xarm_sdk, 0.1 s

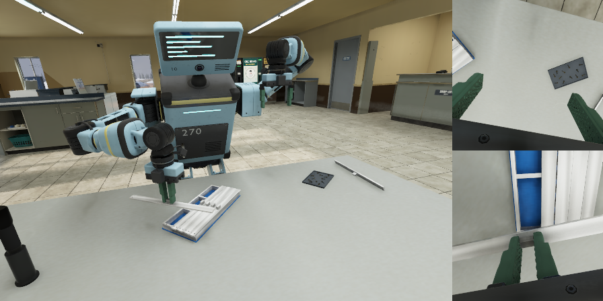R 522 -181 107, 0 1 -100, 56 83 0, 17. L 318 291 351, 0 0 -100, 0 100 0, 110. Base. Camera 1173 -145 474, -92 23 -32, 25 97 -4
right.set_servo_cartesian([521.7, -181.1, 106.5, 179.8, -0.4, 146.0])
right.set_gripper_position(130)
left.set_servo_cartesian([318.0, 290.9, 350.8, 179.9, 0.0, 179.8])
left.set_gripper_position(850)
base.move(0.0, 0.0, 0.0)

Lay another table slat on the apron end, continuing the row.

right.set_servo_cartesian([512.3, -170.0, 105.1, 179.8, -0.4, 155.0])
right.set_gripper_position(3)
left.set_servo_cartesian([318.1, 291.0, 350.8, 179.9, 0.0, 179.8])
base.move(0.0, 0.1, 0.0)
